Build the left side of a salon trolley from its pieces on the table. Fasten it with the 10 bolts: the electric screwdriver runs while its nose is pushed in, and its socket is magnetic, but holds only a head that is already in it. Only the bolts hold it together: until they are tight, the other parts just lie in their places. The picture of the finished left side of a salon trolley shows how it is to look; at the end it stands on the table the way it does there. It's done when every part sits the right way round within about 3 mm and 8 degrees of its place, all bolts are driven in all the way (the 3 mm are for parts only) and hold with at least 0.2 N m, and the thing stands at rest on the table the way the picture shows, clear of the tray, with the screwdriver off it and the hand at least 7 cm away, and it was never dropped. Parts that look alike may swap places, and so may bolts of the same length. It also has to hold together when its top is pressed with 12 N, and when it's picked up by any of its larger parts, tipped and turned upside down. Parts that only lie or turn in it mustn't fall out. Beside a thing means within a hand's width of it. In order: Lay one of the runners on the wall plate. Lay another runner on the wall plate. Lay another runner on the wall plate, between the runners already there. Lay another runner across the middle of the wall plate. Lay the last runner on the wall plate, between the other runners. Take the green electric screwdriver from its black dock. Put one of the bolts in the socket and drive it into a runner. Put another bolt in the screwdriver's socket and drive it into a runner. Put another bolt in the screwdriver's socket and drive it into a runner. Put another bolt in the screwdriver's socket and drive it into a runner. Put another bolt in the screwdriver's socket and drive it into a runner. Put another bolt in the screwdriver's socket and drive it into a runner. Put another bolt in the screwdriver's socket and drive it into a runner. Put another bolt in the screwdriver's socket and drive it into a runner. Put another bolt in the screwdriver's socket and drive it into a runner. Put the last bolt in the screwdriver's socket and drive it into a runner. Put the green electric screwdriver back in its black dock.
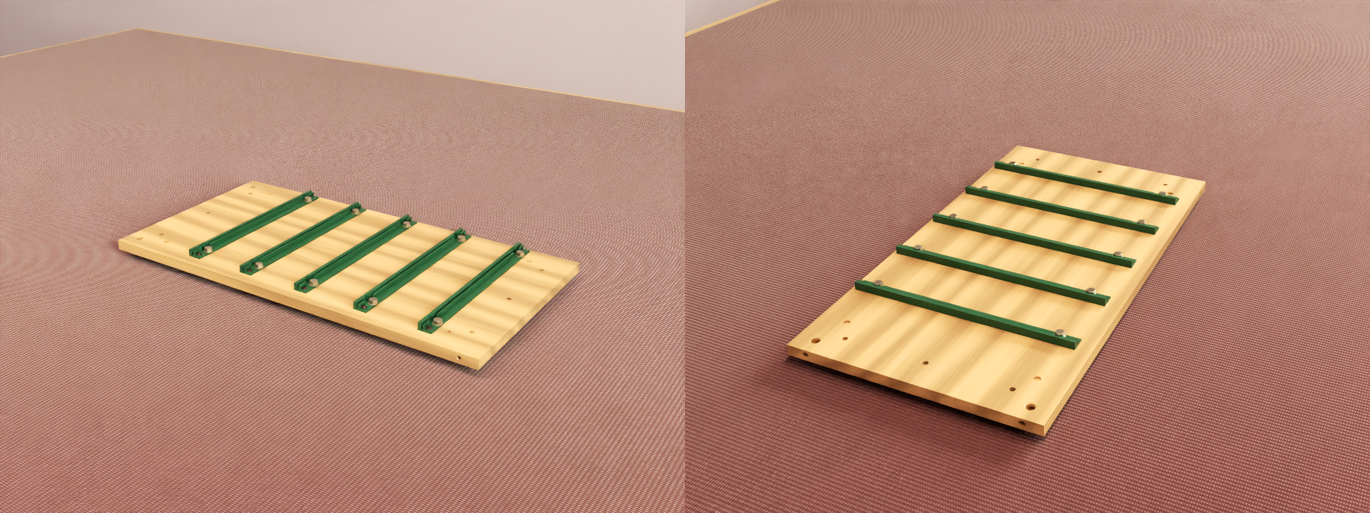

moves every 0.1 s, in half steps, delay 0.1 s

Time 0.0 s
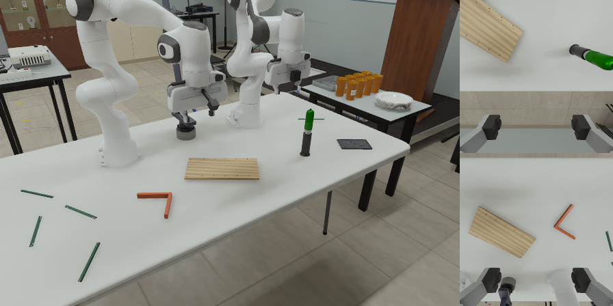C530 R477614504501600499417500445080e384533576 L557612565500600500583500555080e525533678

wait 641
R500486500
R500462500
R483460483500504500500
R454486456500508500500
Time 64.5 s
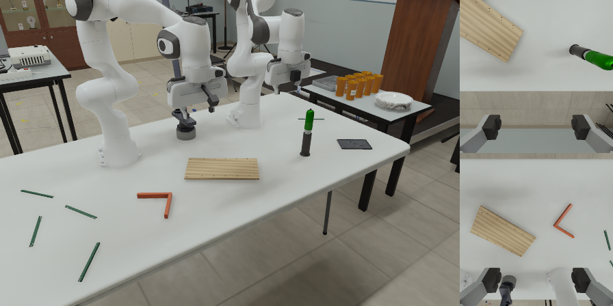C530 R477609504501600499417500445080e384533576 L557612565500600500583500555080e525533678

R432524434500512500460
R431550430500514500460
R434562433500514500460
R432564437500514500460
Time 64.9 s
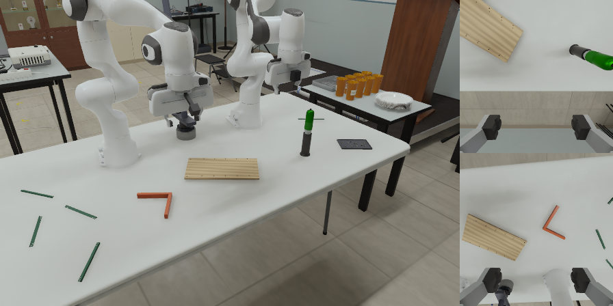C530 R464615491501600499412500452071e382533575 L557612565500600500583500555080e525533678

R429562440500516500460
R429568440500516500468
R431570438498514501500
R432570437498514501500
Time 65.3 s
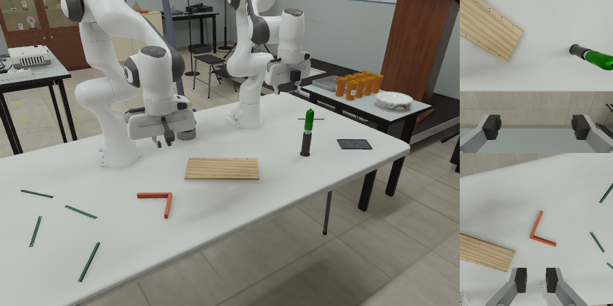C530 R449628478500600500408500462018e384534570 L557612565500600500583500555080e525533678

R432570437500514500500
R430572434499514498500
R430568434497514500500
R428564435498516501500
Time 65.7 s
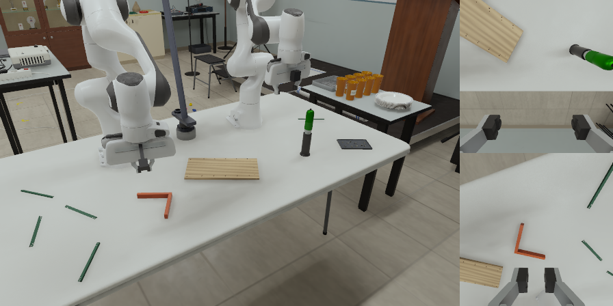C530 R434643465501600500404500471018e388536561 L557612565500600500583500555080e525533678

R431564438498514501500
R433568441499514498500
R433572441499514498500
R432576434498514501500
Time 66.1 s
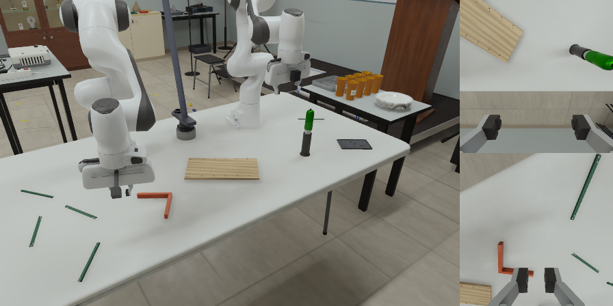C530 R420657452501600500402501481018e391540548 L557612565500600500583500555080e525533678

R433576431498514501500
R433568431498516501500
R437564436497516500500
R442570442497514500500
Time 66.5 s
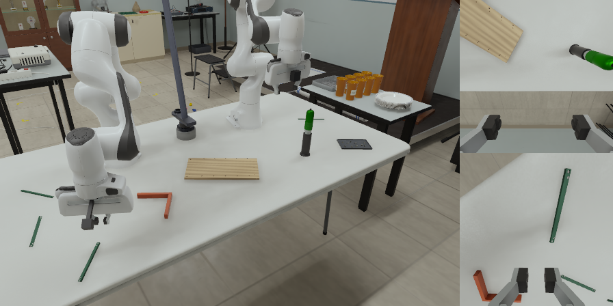C530 R407670440500600500400500490018e394548533 L557612565500600500583500555080e525533678

R451578452499512498500
R466578466499510498500
R482568479497506500500
R495556491498502501500
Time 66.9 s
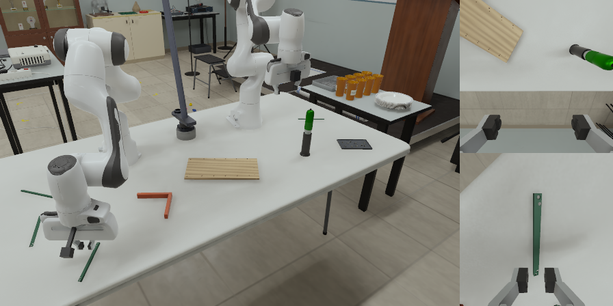C530 R396687430500600500400500500018e394560520 L557612565500600500583500555080e525533678

R502538496
R503518500
hold
hold
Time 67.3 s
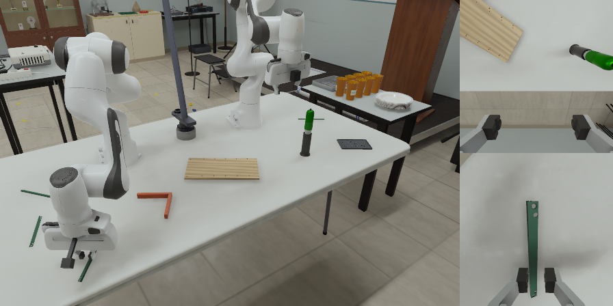C530 R395694429500600500400500500018e395565515 L557612565500600500583500555080e525533678

R500500500
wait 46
R496504501500502500500
R491508502
R487512503
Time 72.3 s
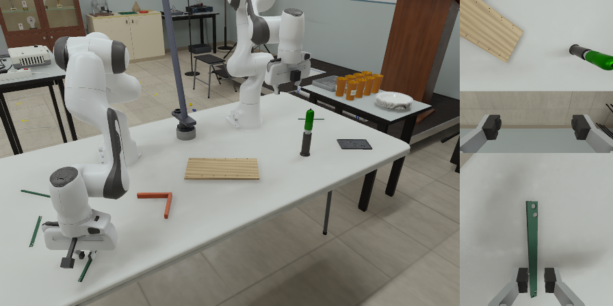C530 R395694429500600499400500501018e395565515 L557612565500600500583500555080e525533678

R489510502
R493508501
R500506500
R503506500
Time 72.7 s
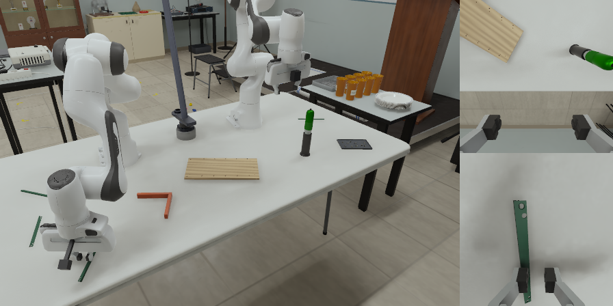C530 R393696430500600499400500501018e394566515 L557612565500600500583500555080e525533678

R503504500
R507504499
R510502499
R513504500
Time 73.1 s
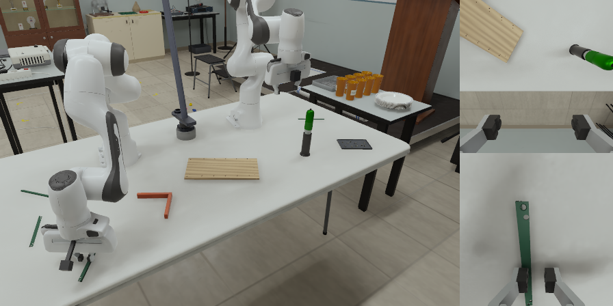C530 R394697429500600499400500501017e394566514 L557612565500600500583500555080e525533678

R516504500
R517504501
R517504501
R513496500
